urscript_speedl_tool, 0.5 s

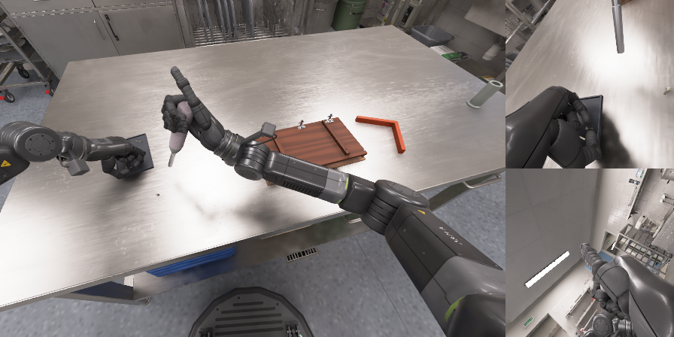R -173 236 288, -78 -44 -45, -32 -33 89, 0, tips 66 95 80, 22 35 68, 5 31 61, -11 28 58, -27 37 70. L -338 489 340, 3 100 -3, -58 -1 -81, 5, tips 18 -33 106, 18 -61 107, 7 -44 74, -10 -40 66, -21 -39 60. Base. Camera 490, 1 81 58, 100 -1 0

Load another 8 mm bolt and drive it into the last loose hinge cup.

speedl(in_tool([0.000, 0.000, 0.000, 0.00, 0.00, 0.00]), a=5) # right
rq_move(255) # right
set_thumb([0.000, 0.000, 0.000]) # right
set_index([0.000, 0.000, 0.000]) # right
set_middle([0.000, 0.000, 0.000]) # right
set_ring([0.000, 0.000, 0.000]) # right
set_little([0.000, 0.000, 0.000]) # right
speedl(in_tool([0.000, 0.000, 0.004, 0.00, 0.00, 0.00]), a=5) # left
rq_move(255) # left
set_thumb([0.000, -0.009, 0.000]) # left
set_index([0.000, 0.008, 0.002]) # left
set_middle([0.000, 0.000, 0.000]) # left
set_ring([0.000, 0.000, 0.000]) # left
set_little([0.000, 0.000, 0.000]) # left
set_base([0.000, 0.000, 0.000])
